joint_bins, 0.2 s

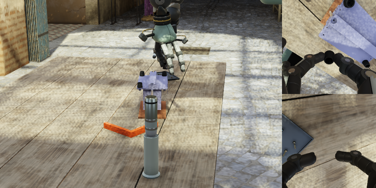R joints 80 65 -117 85 -38 17 26, 503 -387 90, 11 37 -92, 4 92 38, 29, tips 0 -29 128, 23 103 129, 0 17 131, -23 102 130. L joints 99 26 -119 114 -57 1 -54, 426 76 198, -5 -12 -99, 66 -75 5, 12, tips 0 16 144, 23 -77 145, 0 -14 147, -23 -78 145. Torso joints 842. Camera 193 1647 568, 19 -94 -29, -98 -20 -1

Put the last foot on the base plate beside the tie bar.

128 115 129 109 109 115 153 40 128 131 129 128 128 128 128 125 128 128 128 128 121 113 117 120 125 115 107 0 128 128 128 128 128 128 128 128 128 128 128 128 127
